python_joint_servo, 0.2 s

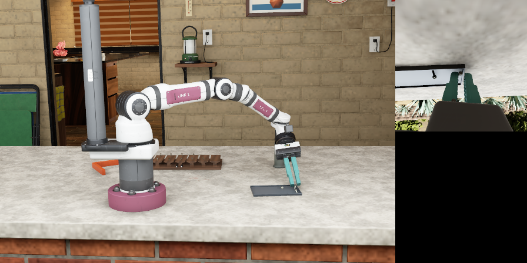R joints 52 79 44 -71 99 -70, 169 -473 20, -70 -16 -70, 9 -99 13, 9. Camera -1460 -347 487, 98 11 -18, 11 -99 -2
arm.servo_j([0.913, 1.375, 0.774, -1.236, 1.723, -1.217])
arm.gripper.move(0.009)

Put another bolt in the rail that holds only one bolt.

arm.servo_j([0.914, 1.376, 0.775, -1.236, 1.722, -1.218])
arm.gripper.move(0.000)
